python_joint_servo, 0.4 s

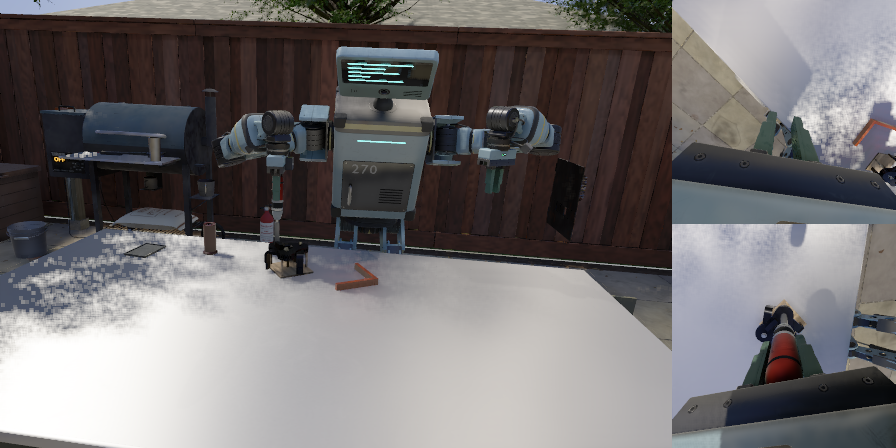R joints 97 57 -53 110 -93 112 138, 468 -324 231, 0 0 -100, -100 -1 0, 33. L joints 127 66 -84 118 102 -102 84, 422 324 271, 0 0 -100, 52 -86 0, 22. Torso joints 405. Base. Camera 1757 -139 522, -96 0 -28, -2 100 5
right.servo_j([1.694, 0.998, -0.933, 1.920, -1.629, 1.957, 2.415])
right.gripper.move(0.033)
left.servo_j([2.224, 1.160, -1.460, 2.065, 1.773, -1.784, 1.474])
left.gripper.move(0.022)
torso.move(0.405)
base.move(0.000, 0.000, 0.000)

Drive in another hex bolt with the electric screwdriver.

right.servo_j([1.684, 1.000, -0.938, 1.921, -1.637, 1.945, 2.412])
right.gripper.move(0.001)
left.servo_j([2.224, 1.157, -1.460, 2.062, 1.773, -1.785, 1.475])
